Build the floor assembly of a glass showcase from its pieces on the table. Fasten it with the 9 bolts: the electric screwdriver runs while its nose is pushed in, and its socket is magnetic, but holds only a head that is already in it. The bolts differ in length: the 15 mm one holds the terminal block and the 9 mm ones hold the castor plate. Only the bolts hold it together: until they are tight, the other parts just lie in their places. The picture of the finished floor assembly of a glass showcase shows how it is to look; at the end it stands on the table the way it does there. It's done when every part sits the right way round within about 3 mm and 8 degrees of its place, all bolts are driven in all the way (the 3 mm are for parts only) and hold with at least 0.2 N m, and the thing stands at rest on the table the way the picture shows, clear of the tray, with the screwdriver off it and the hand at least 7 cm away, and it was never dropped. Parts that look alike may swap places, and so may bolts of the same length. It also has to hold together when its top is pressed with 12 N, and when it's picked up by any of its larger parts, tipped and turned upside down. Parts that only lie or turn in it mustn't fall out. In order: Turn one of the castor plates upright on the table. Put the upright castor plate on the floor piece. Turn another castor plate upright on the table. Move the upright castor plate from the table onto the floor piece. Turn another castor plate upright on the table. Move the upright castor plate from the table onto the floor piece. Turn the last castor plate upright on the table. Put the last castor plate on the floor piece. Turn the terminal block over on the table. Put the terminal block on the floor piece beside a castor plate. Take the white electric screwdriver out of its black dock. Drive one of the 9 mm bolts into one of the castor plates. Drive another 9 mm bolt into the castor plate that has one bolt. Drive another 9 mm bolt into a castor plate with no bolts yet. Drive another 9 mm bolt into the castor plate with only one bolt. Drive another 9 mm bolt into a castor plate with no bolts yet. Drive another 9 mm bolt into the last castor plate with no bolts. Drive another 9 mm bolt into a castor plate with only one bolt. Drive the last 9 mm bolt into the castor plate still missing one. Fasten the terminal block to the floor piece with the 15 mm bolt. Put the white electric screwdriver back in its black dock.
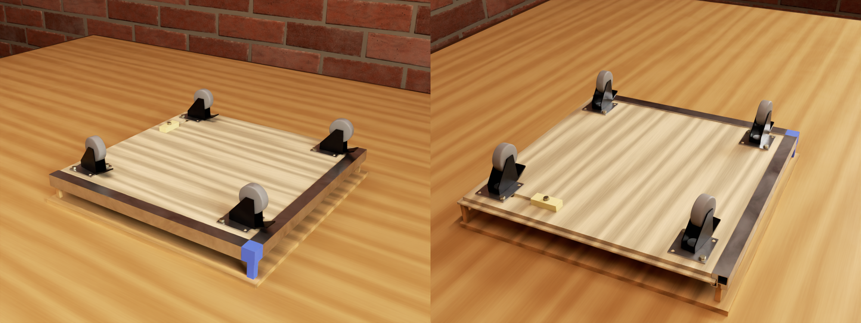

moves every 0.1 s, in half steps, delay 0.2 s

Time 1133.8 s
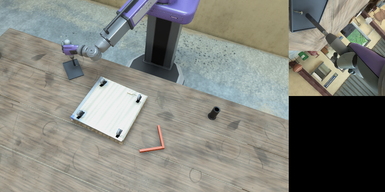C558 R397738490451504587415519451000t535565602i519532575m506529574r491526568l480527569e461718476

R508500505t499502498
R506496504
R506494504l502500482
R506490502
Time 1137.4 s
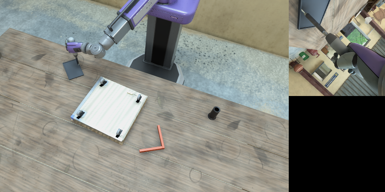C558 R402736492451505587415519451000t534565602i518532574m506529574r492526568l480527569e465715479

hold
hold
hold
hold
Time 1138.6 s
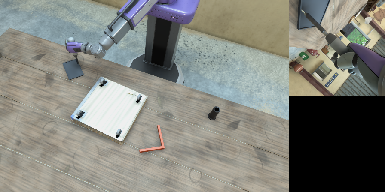C558 R402736492451505587415519451000t535565602i518532575m506529574r491526568l480527569e465715479

R500490502
R504490502
R506490502
R506494502
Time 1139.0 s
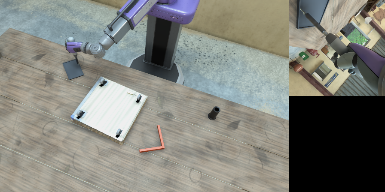C558 R402735492451505587415519451000t535565602i518532575m506529574r491526568l480527569e466714479

Rt498502498r500503484
hold
hold
hold
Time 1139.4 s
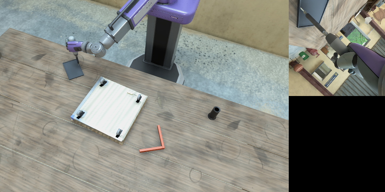C558 R403734492451505587415519451000t535565602i518532575m506529574r492526568l480527569e466713479

hold
hold
Rt498502500
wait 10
Rt498502498
hold
hold
hold
hold
Rt499502499
hold
Rt499502500
hold
hold
hold
hold
hold
hold
Rt499503498
hold
hold
hold
hold
hold
R500502500
R500504500
R502504500r499502484
R502504502
hold
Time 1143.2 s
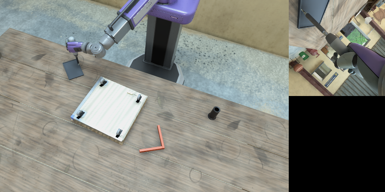C558 R403735492451505587415519451000t535565602i518532575m506529574r492526568l480527569e466714479

R500500502
Rt499502498
hold
hold
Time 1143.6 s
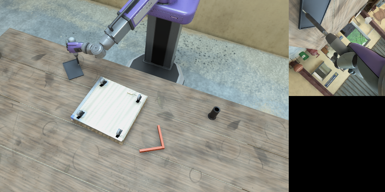C558 R403736492451505587415519451000t535565602i518532575m506529574r491526568l480527569e466715479

hold
hold
hold
R500498500
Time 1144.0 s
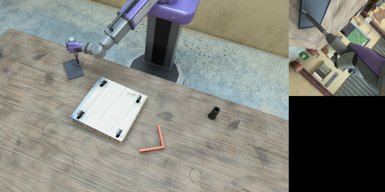C558 R403736492451505587415519451000t535566601i518532574m506529574r491526568l480527569e466715479

R500500500
Rt499502500
Rr500503484
Rt499501500
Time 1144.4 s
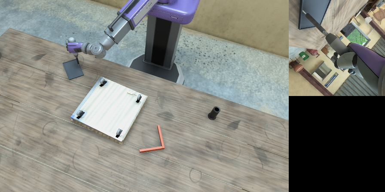C558 R403736492451505587415519451000t535565602i518532575m506529574r492526568l480527569e466715479

R500500500
hold
hold
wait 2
Rt499502498
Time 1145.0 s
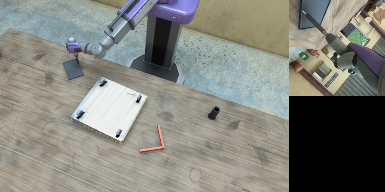C558 R403736492451505587415519451000t535565602i518532575m506529574r492526568l480527569e466715479

hold
hold
Rt499502499
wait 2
Rt499502500
hold
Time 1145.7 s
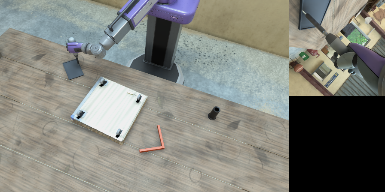C558 R403736492451505587415519451000t535565601i518532574m506529574r492526568l480527569e466715479

hold
hold
hold
hold
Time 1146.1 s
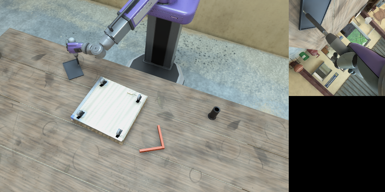C558 R403736492451505587415519451000t535565602i518532575m506529574r492526568l480527569e466715479

Rt499502498
hold
hold
hold
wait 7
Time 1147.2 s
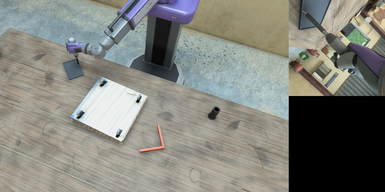C558 R403736492451505587415519451000t535565602i518532575m506529574r492526568l480527569e466715479

Rt499502500
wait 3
Rt498502499r499502484
hold
Rt498502498
hold
R500498500498494498500
R498498498498488498500t499502499
R496498500498484500500
R494498499498482500500
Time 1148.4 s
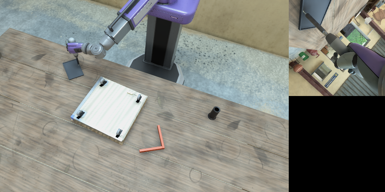C558 R402736492449505586416519449000t535565601i518532574m506529574r491526568l480527569e467715480

R496498500498484500500
R498498500500488500500
R502498502500500498500
R503498506498514498500r500503484
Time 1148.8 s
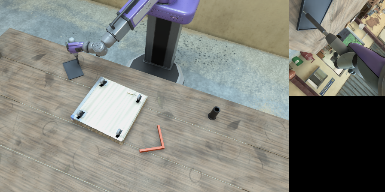C558 R401736491439505579423519439000t535565602i518532575m506529574r491526568l480527569e469715485

R505498506498522500500
R507498507500524500500
R508498505500524500500
R508498505498524500500
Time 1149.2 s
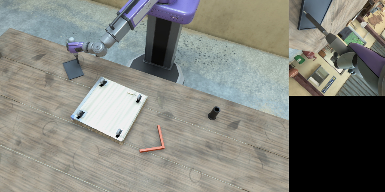C558 R402736492448505585417519448000t535565602i518532575m506529574r492526568l480527569e466715480

R510498503498524498500
R510498503500522498500
R506496502500514500500
hold
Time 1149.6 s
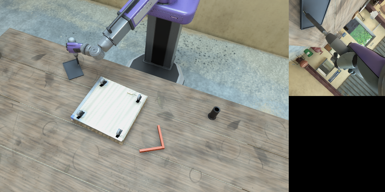C558 R405736493463506593409519463000t535565602i518532575m506529574r492526568l480527569e463715474

hold
hold
hold
hold
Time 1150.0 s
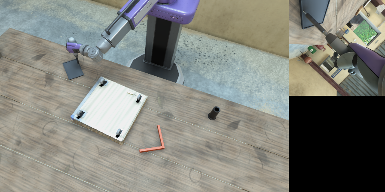C558 R405736493467505594408519466000t535565602i518532575m506529574r492526568l480527569e462716473

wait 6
Rr499502484
hold
hold
hold
hold
Rl503500481
hold
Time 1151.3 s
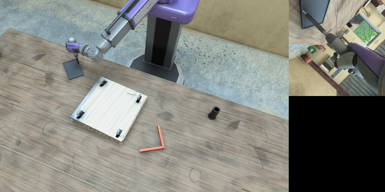C558 R405736493467505594408519466000t535565602i518532575m506529574r491526568l480527569e462716473

hold
hold
hold
Rr500503485
Rl502500482
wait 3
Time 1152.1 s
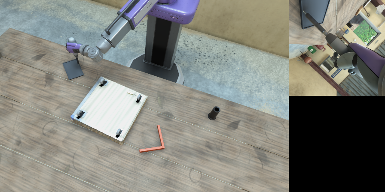C558 R405736493467505594408519466000t535565602i518532575m506529574r492526568l480527569e462716473

hold
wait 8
Rr499503485
R504500502498508500500l502499482
R508500505498514500500
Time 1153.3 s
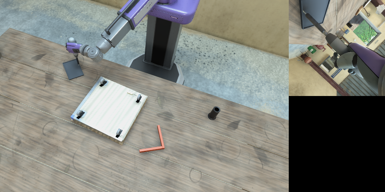C558 R405736493467505594408519466000t535565602i518532575m506529574r492526568l480527569e462716473

R510498503498520500500
R510498503500522500500
R508498503500524498500
R510498503498524498500
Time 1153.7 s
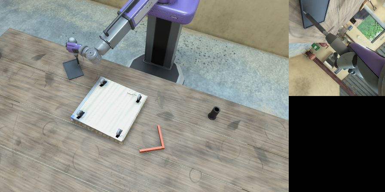C558 R407736494479505598404519479000t535565602i518532575m506529574r491526568l480527569e459716469

R510498503498524500500l502500482
R510496501500524500500t500502500
R510496501500524500500
R510496501500524500500l503500482
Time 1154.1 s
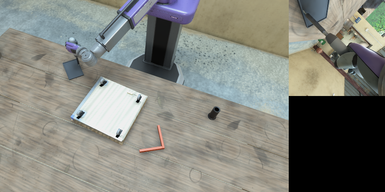C558 R410736494497505600402519496000t535565602i518532575m506529574r491526568l480527569e454716464

R506496501498516500500
Rt499503498
hold
R502498502t498503498
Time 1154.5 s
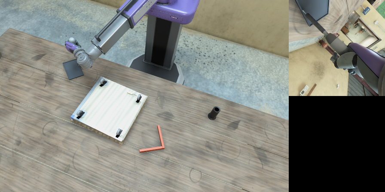C558 R412736494508505599402519507000t536565603i519532575m506529574r491526568l481527569e450716460

Rt498503498
hold
Rl502499482
Rt499502498
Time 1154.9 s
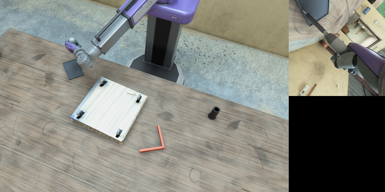C558 R412736494508505600402519507000t536566601i519532575m506529574r492526568l480527569e450716460

Rr500503484
hold
hold
Rl502500482
Rt498502499
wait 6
Rt499501499
Rl503500482
Rt499501500
hold
hold
hold
Rl502500482
hold
Rt499502499
hold
Rr499502485
hold
hold
hold
hold
Rl502499482
hold
hold
hold
hold
Rl502500482
hold
R500494502
R500488502
R498486502500492500500
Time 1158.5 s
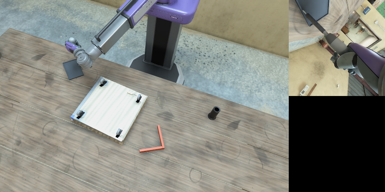C558 R412736494508505600402519507000t535565602i519532575m506529574r491526568l480527569e450716460

R492490501500478500500
R488494499498468500500t499503499
R488494501498466500500
R488496501498464500500
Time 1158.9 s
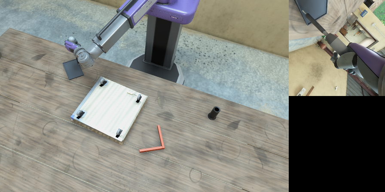C558 R410734494498505600402519497000t535565602i519532575m506529574r491526568l480527569e454715464

R488496499498464500500l503500482
R488496497498464500500r500503484
R486496497498464500500t498502498
R486496497498462500500
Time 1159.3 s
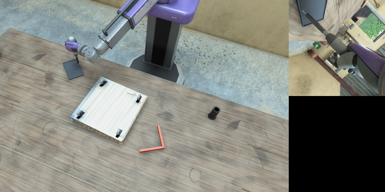C558 R406734493473505596406519472000t536565602i519532575m506529574r491526568l480527569e462713472

R486496495500462498500
R488496495500470498500
R494498499
Rl502500482
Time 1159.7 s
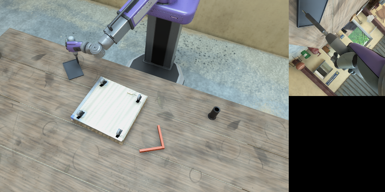C558 R402733492449505586416520449000t535566601i519532575m506529574r492526568l481527569e466713480

hold
hold
hold
hold
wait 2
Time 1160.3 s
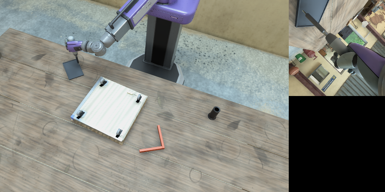C558 R401734492446505584418520446000t535566601i519532575m506529574r492526568l481527569e467713481

Rt499501500
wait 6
Rl502499482
Rr499502485
hold
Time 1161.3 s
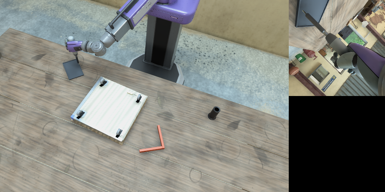C558 R401734492446505584418520446000t535565602i519532575m506529574r491526568l480527569e467713481

hold
Rt499502499
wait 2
R502490500
R504482498498498500500
R517468489498496500500r500503485
R532458479498492500500
R551454466498490502500
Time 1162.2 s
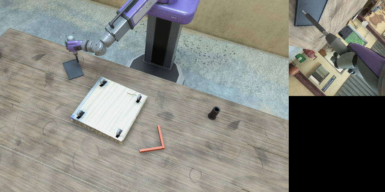C558 R402731491445505583419520445000t535565602i519532575m506529574r491526568l480527569e468710481

R566456457496488502500l502500482
R572460450496486502500
R577466446498486502500
R579470444498486502500
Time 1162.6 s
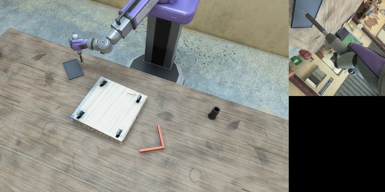C558 R413722483438506578423518438000t535565602i519532575m506529574r492526568l480527569e482702479

R579472442498486500500
R577476442498484500500
R577480444498484500500l503500482
R577486444498484500500
